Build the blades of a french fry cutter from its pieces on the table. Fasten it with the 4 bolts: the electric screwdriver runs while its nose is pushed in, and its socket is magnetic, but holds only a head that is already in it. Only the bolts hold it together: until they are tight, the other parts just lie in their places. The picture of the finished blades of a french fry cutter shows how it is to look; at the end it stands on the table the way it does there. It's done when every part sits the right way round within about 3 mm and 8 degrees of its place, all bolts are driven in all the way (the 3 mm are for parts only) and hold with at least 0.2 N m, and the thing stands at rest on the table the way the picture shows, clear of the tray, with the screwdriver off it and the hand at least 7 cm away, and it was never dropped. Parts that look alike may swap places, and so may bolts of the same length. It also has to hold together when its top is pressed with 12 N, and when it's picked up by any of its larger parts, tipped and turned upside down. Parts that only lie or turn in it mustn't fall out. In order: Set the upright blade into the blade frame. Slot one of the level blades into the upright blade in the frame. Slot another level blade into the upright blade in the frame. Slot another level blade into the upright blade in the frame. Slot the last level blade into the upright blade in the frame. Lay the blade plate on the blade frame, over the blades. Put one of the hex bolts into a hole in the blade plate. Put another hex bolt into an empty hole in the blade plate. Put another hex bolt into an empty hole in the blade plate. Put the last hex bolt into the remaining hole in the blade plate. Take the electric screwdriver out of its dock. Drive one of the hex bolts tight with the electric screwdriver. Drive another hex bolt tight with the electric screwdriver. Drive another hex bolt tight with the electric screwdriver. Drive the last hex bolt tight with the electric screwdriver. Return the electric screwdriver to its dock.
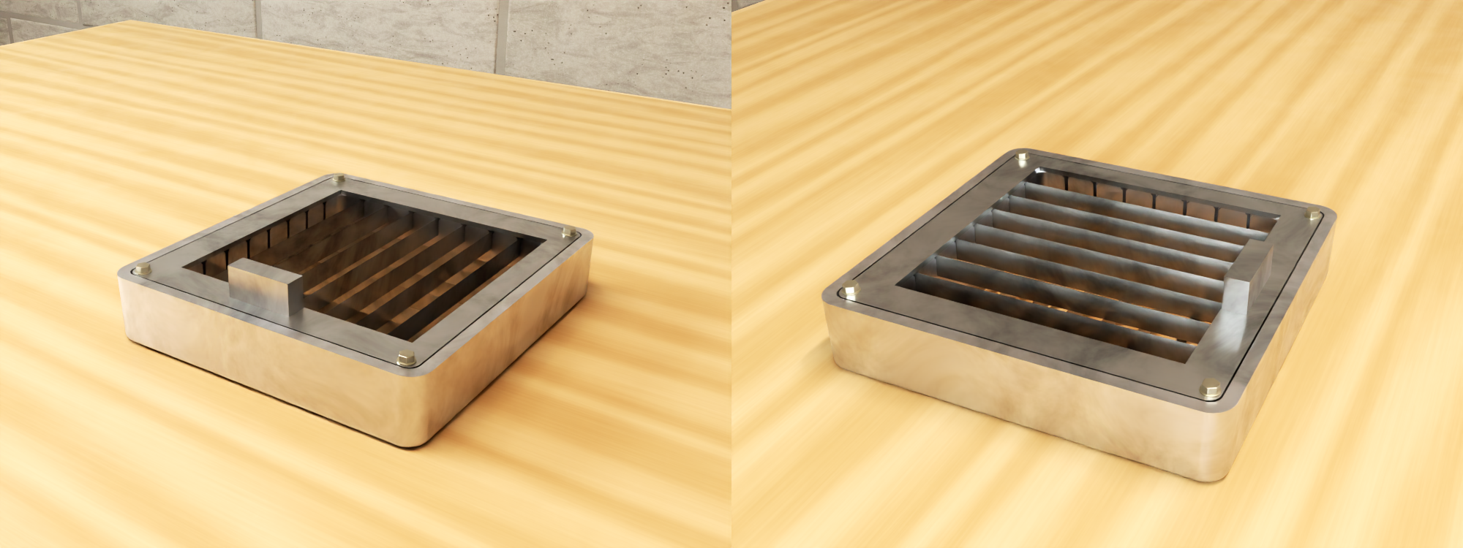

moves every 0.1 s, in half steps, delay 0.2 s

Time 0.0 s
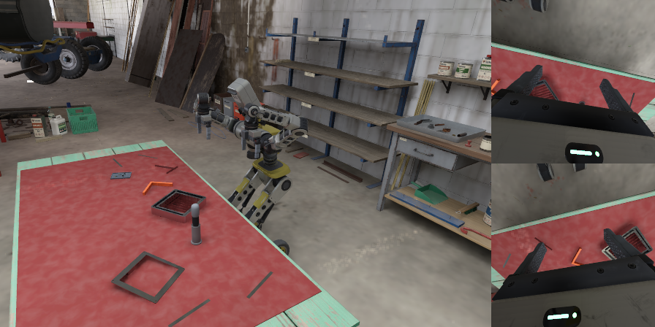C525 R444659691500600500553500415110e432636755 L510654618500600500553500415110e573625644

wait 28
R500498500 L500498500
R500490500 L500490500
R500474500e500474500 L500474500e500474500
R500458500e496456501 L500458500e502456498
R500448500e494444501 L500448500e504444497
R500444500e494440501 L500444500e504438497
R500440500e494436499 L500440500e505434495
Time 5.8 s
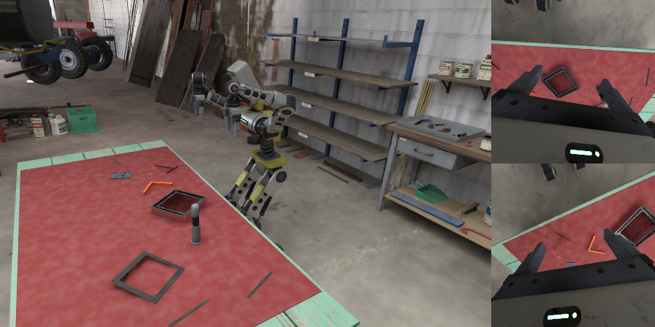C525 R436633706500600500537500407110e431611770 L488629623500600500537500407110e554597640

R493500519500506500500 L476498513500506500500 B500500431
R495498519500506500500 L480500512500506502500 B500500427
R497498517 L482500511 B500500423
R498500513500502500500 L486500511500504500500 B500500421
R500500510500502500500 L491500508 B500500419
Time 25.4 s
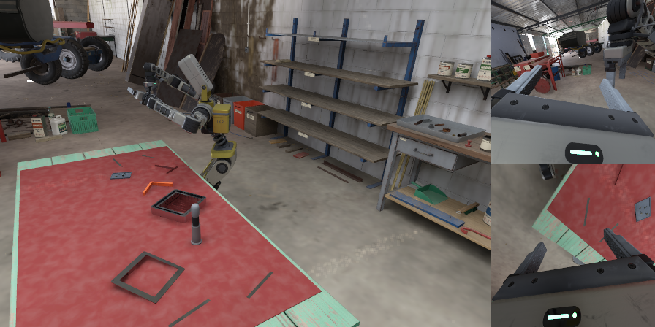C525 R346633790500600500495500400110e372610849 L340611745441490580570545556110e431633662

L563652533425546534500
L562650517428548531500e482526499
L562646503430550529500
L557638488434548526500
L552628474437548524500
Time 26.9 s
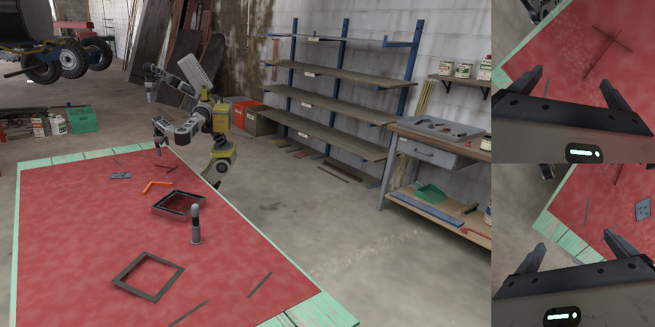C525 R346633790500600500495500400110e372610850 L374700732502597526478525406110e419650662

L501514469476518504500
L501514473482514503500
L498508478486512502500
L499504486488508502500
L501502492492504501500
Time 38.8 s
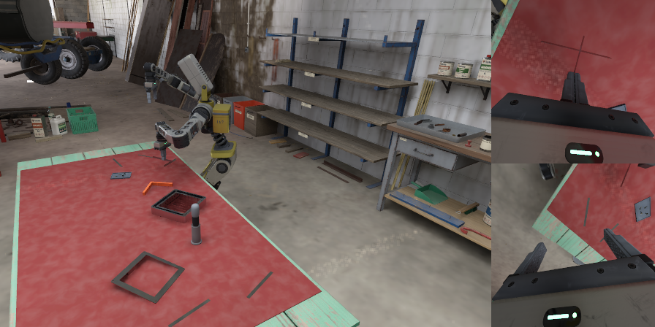C525 R346633790500600500495500400110e372610850 L376711722501600499456500410000e416655663

hold
hold
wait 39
R504502509500506500500 L500490498
R506504521500514500500e509486529 L502478498500498500500
R513506540500526500500e521474551 L504478491498490500500
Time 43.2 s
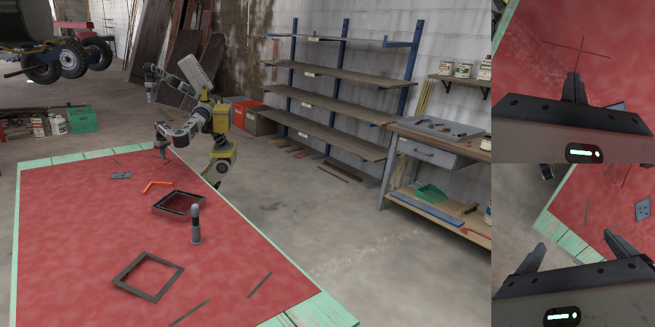C525 R346633790500600500495500400110e372610850 L375709722501600500456500410000e416654663

R521506559500538500500e531470572 L509486480500478500500
R526510575500548500500e544466586 L514492465500462500500
R530512586500556500500e555466592 L520496454500448500500
R533514594500560498500 L525498447500440500500
R531514594500562498500e551500590 L524496443500438502500
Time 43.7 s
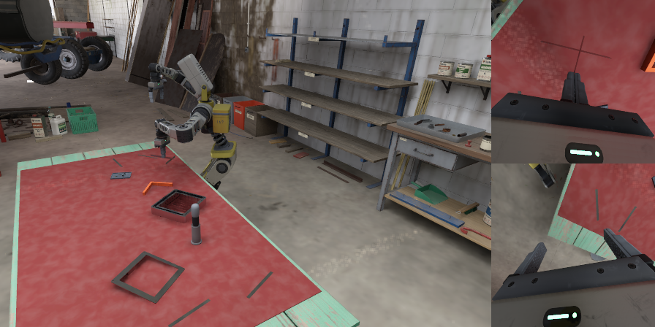C525 R351636805499600500462500408110e379604865 L377705716500600500476500403000e422646661

R529514594500562500500 L525496445500436502500
R533510594500562500500 L527494444500436500500
R533512594500562498500 L525496445500438500500
R531514592500562498500e561520568 L523498445500438500500
R531516592502560498500 L522498443502438500500
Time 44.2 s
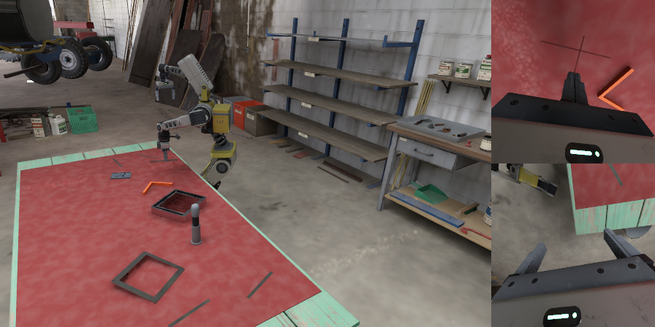C525 R360639831499600499417499444110e394604889 L384704701500600500535500406000e440624664

R533516592502560500500 L522498443500438500500
R533520592502562500500 L523496445500438500500e538478520
R532524590500562500500 L525496445500438500500
R531536580500562500500 L524496443500438500500
R525550571502564500500 L523496445502438500500
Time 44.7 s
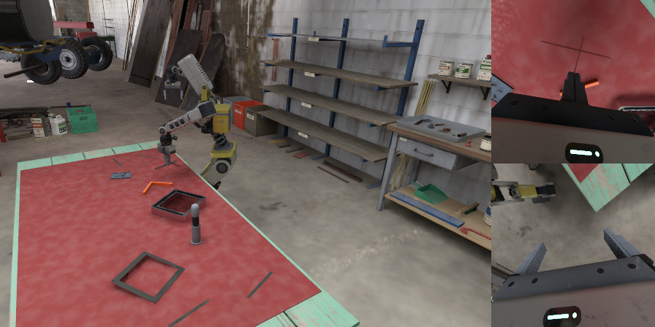C525 R369644856500600500400500500110e411612907 L391704685499600501582501443000e452615671

R519564562502562498500 L523496445502436500500
R516574554500560498500 L523498445500436500500
R512574545500554500500 L522498443500438500500
R510566535502548500500 L522496443502438500500
R509550525502536500500 L522498443502438500500
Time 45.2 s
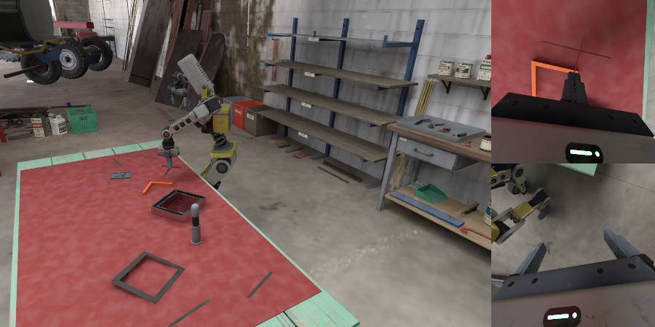C525 R375661874500600499417500555110e425629918 L397703670498600501600502500000e458610676

R506534519500524500500 L523500445500438500500
R502520512500512500500 L525500445500438500500
R501508504500504500500 L523500445502438500500
L523500445502438500500
L525502445502438500500
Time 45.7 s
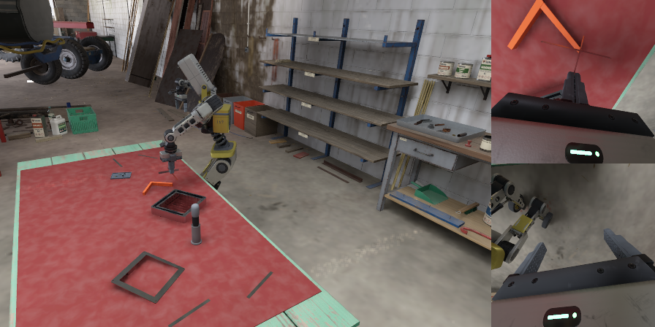C525 R377671879500600500433500575110e432638920 L403702655497600501583501556000e460608678

L525500445502438500500
L525500445502438500500
L525502445502438500500
L525502445502438500500
L525504445502438500500
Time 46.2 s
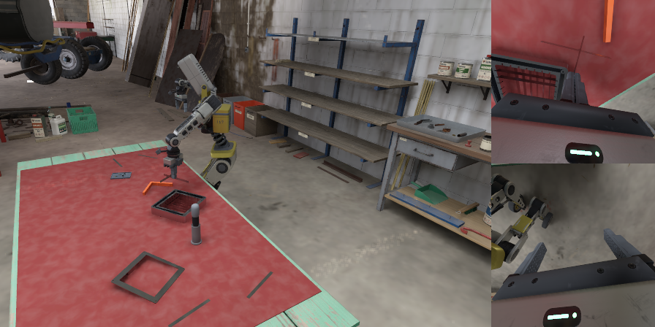C525 R377671879500600500433500574110e432638920 L410703640497600502537499593000e458608677

L525504447502438500500e492514487
L527504446502438500500
L526502442502438500500
R500500500 L524502441502436500500
L522502443502436500500
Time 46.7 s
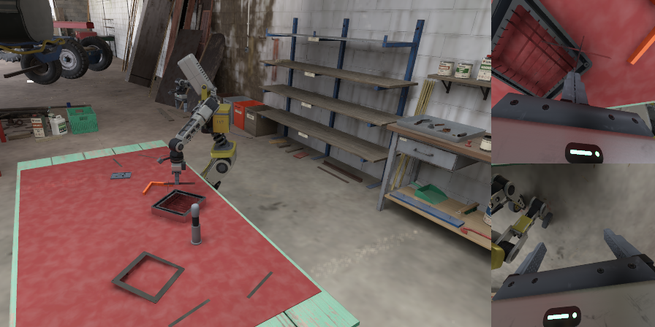C525 R377671879500600500433500574110e432638920 L417704624495600502478497597000e455611674

L522502443502438500500
L525502445504438499500
L523502445504440499500
L521504447502444498500
L517508458502454498500
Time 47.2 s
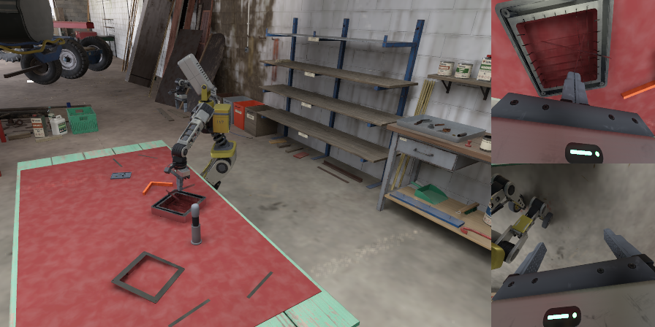C525 R377671879500600500433500574110e432638920 L423704609494600503426494567000e449617669

L511514472500466500500
L505522483500482500500
L503528491500494500500
L500522498
L500510500
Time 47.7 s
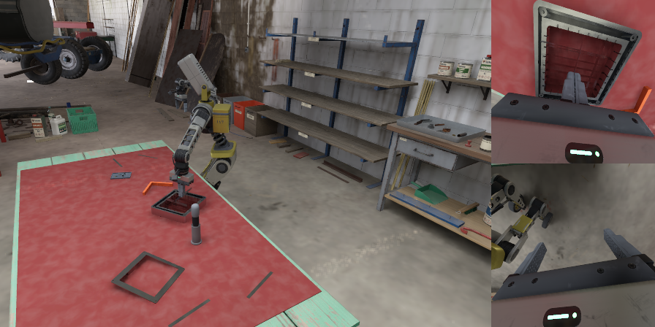C525 R377671879500600500433500574110e432638920 L426708600494600503409494540000e444626664

hold
hold
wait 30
L500502498
L499508494
L501512492
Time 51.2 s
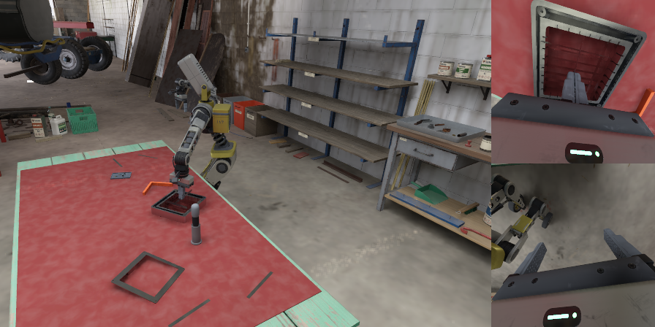C525 R377671879500600500433500574110e432638920 L426710600494600502409494540000e443627664

L501510496
L500508500
L500506502
L500506502
L500506500
